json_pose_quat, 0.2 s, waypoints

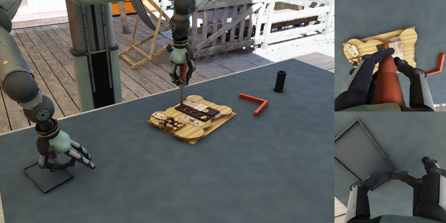R 549 -352 28, -8 13 -99, 25 96 11, 0, tips 0 -9 128, 23 77 145, 0 6 130, -23 86 142. L 396 197 141, 1 10 -100, 0 100 10, 27, tips 0 15 144, 23 0 146, 0 -30 146, -23 -1 146. Base. Camera 1332 -454 644, -74 45 -50, 52 85 0
{"right": {"position": [0.549, -0.352, 0.028], "rotation": [0.048, -0.124, -0.989, -0.061], "gripper": 0.000, "thumb": [0.000, -0.009, 0.128], "index": [0.023, 0.077, 0.145], "middle": [0.000, 0.006, 0.130], "ring": [-0.023, 0.086, 0.142]}, "left": {"position": [0.396, 0.197, 0.141], "rotation": [0.005, 0.002, 0.999, 0.048], "gripper": 0.027, "thumb": [0.000, 0.015, 0.144], "index": [0.023, 0.000, 0.146], "middle": [0.000, -0.030, 0.146], "ring": [-0.023, -0.001, 0.146]}, "base": [0.000, 0.000, 0.000]}

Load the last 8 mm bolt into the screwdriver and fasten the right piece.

{"right": {"position": [0.548, -0.351, 0.036], "thumb": [0.000, -0.005, 0.126], "middle": [0.000, 0.001, 0.127], "ring": [-0.023, 0.087, 0.142]}, "left": {"position": [0.396, 0.197, 0.142], "rotation": [0.004, 0.002, 0.999, 0.048], "gripper": 0.012, "thumb": [0.000, -0.002, 0.136], "index": [0.023, -0.001, 0.146], "middle": [0.000, -0.002, 0.137], "ring": [-0.023, -0.002, 0.146]}}
